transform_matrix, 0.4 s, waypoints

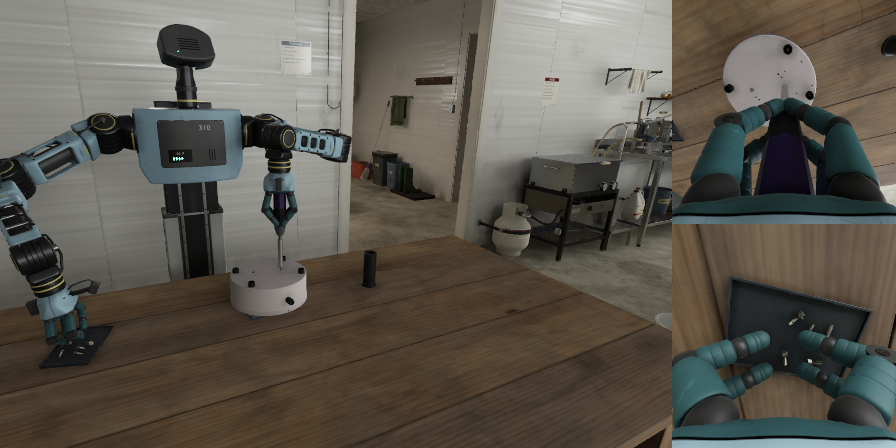R 470 -334 774, 1 19 -98, 100 -5 0, 23, tips 19 -20 109, 19 20 110, -19 20 109, -19 -20 110. L 451 169 1000, 0 -1 -100, 33 94 -1, 0, tips 20 6 128, 19 -7 129, -19 -8 129, -19 10 130. Base. Camera 1443 -146 1320, -86 42 -30, 43 90 2
right matrix: 0.054 0.999 0.010 0.470 0.979 -0.054 0.195 -0.334 0.195 -0.001 -0.981 0.774; gripper: 0.023; thumb: 0.019 -0.020 0.109; index: 0.019 0.020 0.110; middle: -0.019 0.020 0.109; ring: -0.019 -0.020 0.110
left matrix: -0.945 0.328 0.004 0.451 0.328 0.945 -0.015 0.169 -0.009 -0.013 -1.000 1.000; gripper: 0.000; thumb: 0.020 0.006 0.128; index: 0.019 -0.007 0.129; middle: -0.019 -0.008 0.129; ring: -0.019 0.010 0.130
base: 0.000 0.000 0.000

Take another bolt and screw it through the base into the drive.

right matrix: 0.053 0.999 0.010 0.470 0.979 -0.054 0.195 -0.334 0.195 -0.001 -0.981 0.774; thumb: 0.019 -0.019 0.109; index: 0.019 0.018 0.109; middle: -0.019 0.019 0.109; ring: -0.019 -0.018 0.109
left matrix: -0.945 0.328 0.002 0.452 0.328 0.945 -0.014 0.171 -0.007 -0.012 -1.000 1.000; thumb: 0.018 -0.004 0.123; index: 0.019 0.013 0.117; middle: -0.019 0.013 0.117; ring: -0.019 -0.015 0.116
